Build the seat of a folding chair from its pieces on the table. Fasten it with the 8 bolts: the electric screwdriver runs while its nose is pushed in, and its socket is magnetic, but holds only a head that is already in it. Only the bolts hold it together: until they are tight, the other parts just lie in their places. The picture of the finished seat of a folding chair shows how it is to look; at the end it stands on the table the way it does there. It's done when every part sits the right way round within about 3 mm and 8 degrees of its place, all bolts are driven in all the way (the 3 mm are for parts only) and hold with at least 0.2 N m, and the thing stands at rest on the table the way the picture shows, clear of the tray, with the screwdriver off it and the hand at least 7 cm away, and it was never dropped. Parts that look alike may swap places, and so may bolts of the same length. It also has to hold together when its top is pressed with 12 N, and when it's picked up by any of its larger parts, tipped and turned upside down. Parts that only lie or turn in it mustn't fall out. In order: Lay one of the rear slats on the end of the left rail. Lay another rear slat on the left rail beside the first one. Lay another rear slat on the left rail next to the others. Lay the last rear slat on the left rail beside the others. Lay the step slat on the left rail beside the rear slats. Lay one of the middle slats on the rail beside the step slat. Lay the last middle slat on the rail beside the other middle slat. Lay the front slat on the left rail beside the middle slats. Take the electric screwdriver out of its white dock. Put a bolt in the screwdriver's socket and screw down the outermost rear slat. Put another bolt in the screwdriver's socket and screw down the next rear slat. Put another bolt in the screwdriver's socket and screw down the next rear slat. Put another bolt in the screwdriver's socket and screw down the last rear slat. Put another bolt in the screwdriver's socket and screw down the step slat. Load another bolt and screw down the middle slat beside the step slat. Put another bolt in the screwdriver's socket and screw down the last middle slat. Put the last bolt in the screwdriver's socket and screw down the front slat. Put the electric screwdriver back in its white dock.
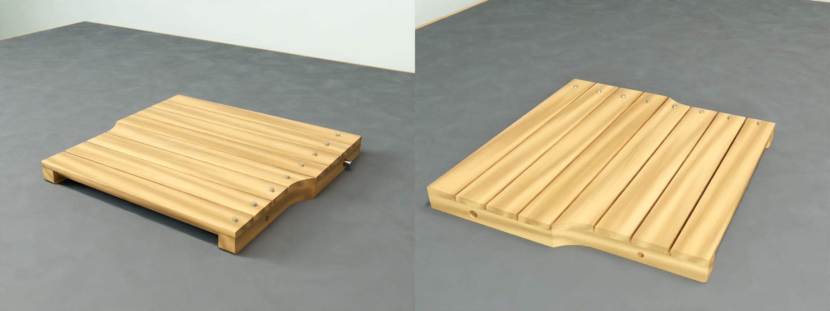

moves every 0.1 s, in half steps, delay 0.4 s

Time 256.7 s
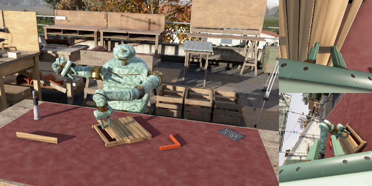C520 R396631667563525427453588490032e338642772 L454702628511599510413515453034e500653670

hold
hold
hold
hold
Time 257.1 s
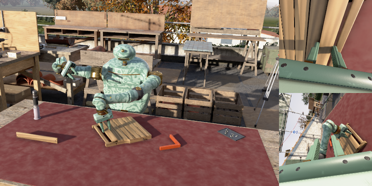C520 R396631667563525427453588490032e338642772 L454705628512599510413515454034e499655670

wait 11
L500500500
L500502500
L499506502
L501508503
L501506503
L502504501
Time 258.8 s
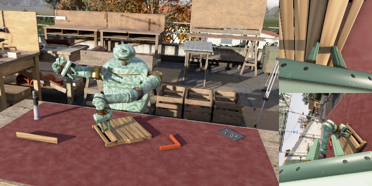C520 R396631667563525427453588490032e338642772 L454705628512599510413515453034e499655670

hold
hold
hold
hold
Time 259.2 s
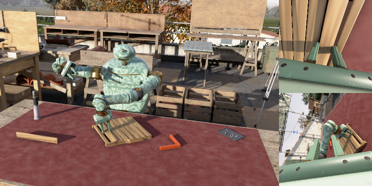C520 R396631667563525427453588490032e338642772 L454707628512599510413515453034e499656670

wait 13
L502500501500500500514
L502500501500500500509
R500500500
hold
hold
hold
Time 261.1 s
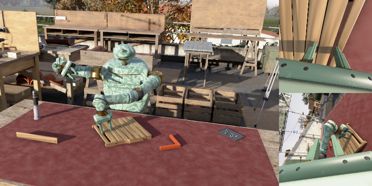C520 R396630667563525427453588490032e338642772 L455707628512599510413515454042e499656670

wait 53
R498500499500500500508 L499498502
R495508491504502500500 L499490502
R492520482512508498500 L499480502
R487536469519514497500 L502464505499500502500
R479550455527518496500 L504450510499502504519
R473564444535524495500 L506436522497504507500
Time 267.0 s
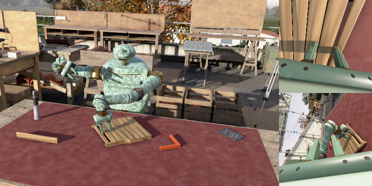C520 R395631667563526427453588491040e338642772 L454707628512599510413515454043e499655670

R467570437536528495500e504480448 L508430538497506514500
R466570435536530495500 L511426552495508517500
R468568435536534495500 L514424562494508521500
R467574433536536495500 L514428566493510523500
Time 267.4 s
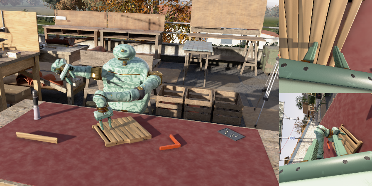C520 R392640659556537426456589511040e338640764 L455698630510599509412512454061e506652667

R464572434534538496500e520478430 L512428565495510522500e562480486
R465572436531538498500 L512428565494510521500
R465570436529540497500 L514428566494510521500
R466570439527542498500 L511430563494508521500
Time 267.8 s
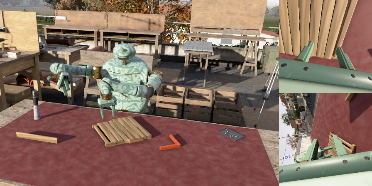C520 R384658643539558428468582548040e341636750 L457680643493600502408494461062e523646663

R466572439526542500500 L510440556493508517500
R465572436526544500500 L507456542496506511500
R467568437522544500500 L505472526499504508500
R471566443518540503500 L504484512
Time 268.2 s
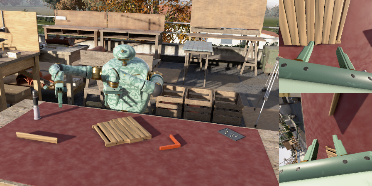C520 R378672632523571433486570570040e347633734 L459667655479598497408479467062e533641662

R478564452516536504500 L502494505501502503500
R484558465510528502500
R487548478506518502500 L499500502500500500500
R493532491
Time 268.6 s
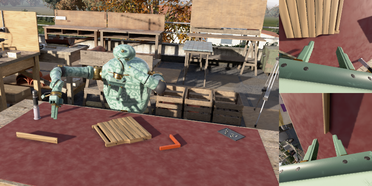C520 R371690617502583445513554583040e359635716 L461659663471595494409470472062e537637662

R496518499500502500500
R499508502
hold
R500498500
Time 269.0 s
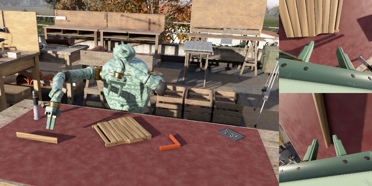C520 R368700612493587450525550583040e366640708 L461659663470595495409470472062e537638662

hold
hold
hold
hold
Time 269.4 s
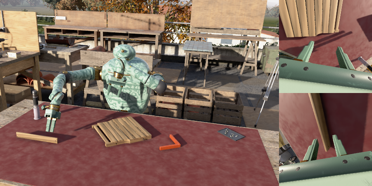C520 R368702612493587450525550583040e366641707 L461659663470595495409470472062e537638662

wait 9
R501504498
R498510495
R497516490
R496522488
R497524486
R497524486
R500518489
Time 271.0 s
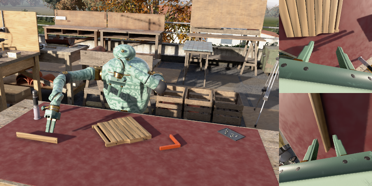C520 R368703611493587450525549583040e368643706 L461659663470595495409470472062e537638662

R499512493
hold
R500500500
R500498500499502502460
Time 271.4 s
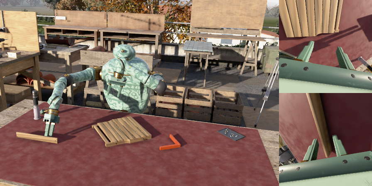C520 R367709607493587451525549583040e372647703 L461659663470595495409470472062e537638662

hold
R501498503500500500500
R499498502
hold
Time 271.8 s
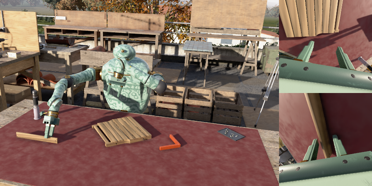C520 R367710607493587450525550583025e373648702 L461659663470595495409470472062e537638662

hold
hold
hold
hold
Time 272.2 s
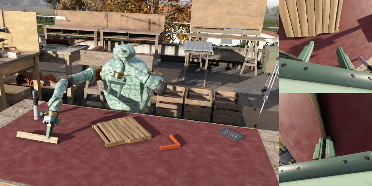C520 R367710607493587450525550583007e372648703 L461659663470595495409470472062e537638662

hold
R500494500
R500486500
R502472501501500498500
R505456504
R516446509503504493500
R533438513506506481500
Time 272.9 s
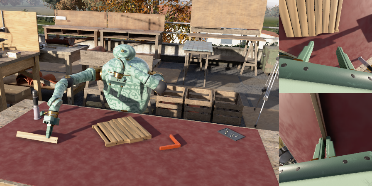C520 R367709607493587450525550583007e372647703 L461659663470595495409470472062e537638662

R552438521510510470500
R569444532515514458500
R584450538518516451500
R590456539520516450500
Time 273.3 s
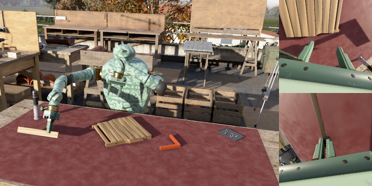C520 R372696609500588453533544583007e372641703 L461659663470595495409470472062e537638662

R591460537525516450500
R593462536529516449500
R593466537530516452500
R590472539534516453500
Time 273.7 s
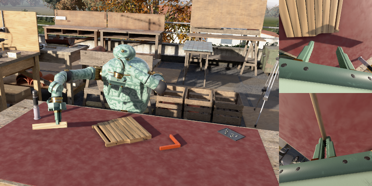C520 R389686616523590462553521582007e370636705 L461659663470595495409470472062e537638662

R588476540538516455500
R589480540540514456500
R591486541541512458500
R591492541544510462500e513524490
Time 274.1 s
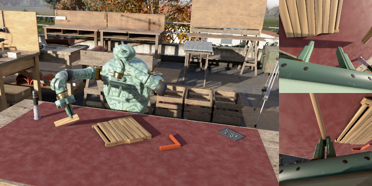C520 R409678624551583477563481575007e372636704 L461659663470595495409470472062e537638662

R589496540545508462500
R585502541547506463500 L502500501
R584508543548506466500 L498506499
R584512543550502468500 L494518500
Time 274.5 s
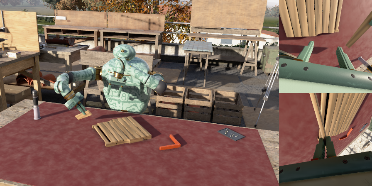C520 R429673632573568495558442557007e374641702 L461659663470595495409470472062e537638662

R577514538546500471500 L492534499e490536498
R568514530542500476500 L490548498
R553514524533498481500 L488556497
R536510517522498487500 L486556497
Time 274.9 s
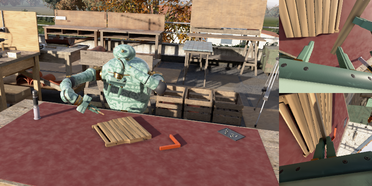C520 R447673640588546513541413527007e378650699 L460661662470595495409470472062e536639662

R522504511512500492500 L486550498
L487540499
L492530499
L496518499
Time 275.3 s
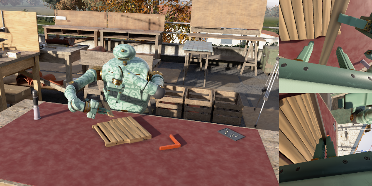C520 R458676644593528523528404503007e384658697 L457673661470595495409470472062e534650662

L497508501
L499502502
hold
hold
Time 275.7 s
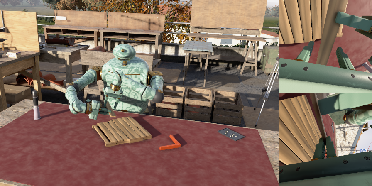C520 R459676645594526524526403502007e384659697 L455680661470595495409470472062e533656662

hold
B500500497
R502498501502500501500 B500500485
B500500468
B500500454
B500500444
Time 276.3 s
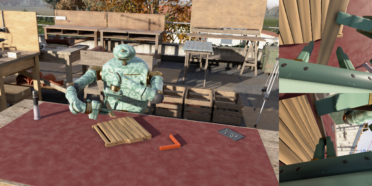C520 R459676645594526524526403502007e383659698 L455680661470595495409470472062e532656662

B499500442
B499500446
R501498503 B500500457
B500500473
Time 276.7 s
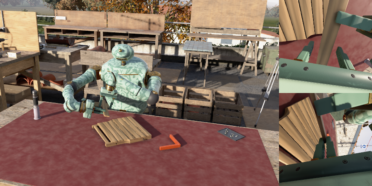C520 R444676648596526513526404498007e373659711 L441680665470595498406470482062e516656657

hold
hold
hold
hold
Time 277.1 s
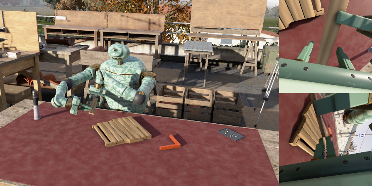C520 R424676656597526499526403494007e364659726 L424680672470595502405470496062e499656654

hold
hold
hold
hold
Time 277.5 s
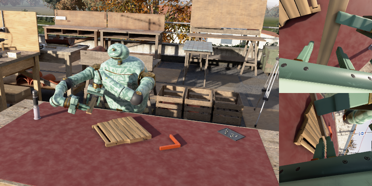C520 R423676656597526498526404494007e364659727 L423680673470595503405470497062e498656654

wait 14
L499500502
L497500501
L498500499
L498500499502500501500
hold
hold
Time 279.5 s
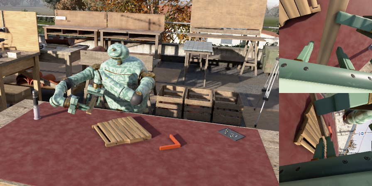C520 R423676656597526498526404494007e364659727 L423680673470595503405470497062e498656654

L501498503500498500460
L501498503500498500460
L502498501498500499460
L500500500498500499490
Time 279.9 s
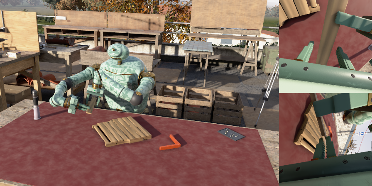C520 R423676656597526498526404494007e364659727 L422680673470595504405470497062e498657654

L500500500500500500490
L500498500500500500490
L502498501
hold
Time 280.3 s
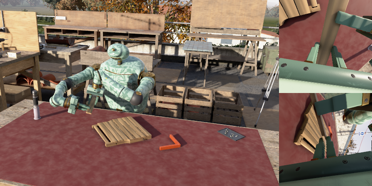C520 R423676656597526498526403494007e364659727 L423680673470595503405470496034e498657654

hold
hold
hold
hold
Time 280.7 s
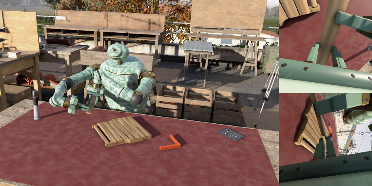C520 R423676656597526498526404494007e364659727 L423680673470595503405470496034e498657654

hold
hold
hold
R501498503500500500525
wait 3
R496498500
R489496500
R476492501 L500500500
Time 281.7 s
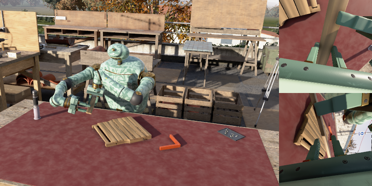C520 R423676656597526498525403494032e364659727 L423680673470595503405470496034e498657654

R459488501 L501500498
R442484505 L507504488501496498500
R428482512 L513508473503492493500
R417484518 L521516454504488489500
R412486525 L528522436504484484500
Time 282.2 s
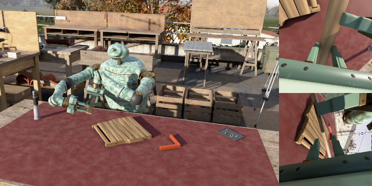C520 R417675656597526498526404494032e364658727 L423681672470595503405470496034e498657654

R420486526 L535526424505480483500
R433488521 L540526417506478481500
R455490514 L543526414505478478500
R475494509 L544526412505478478500e507496499
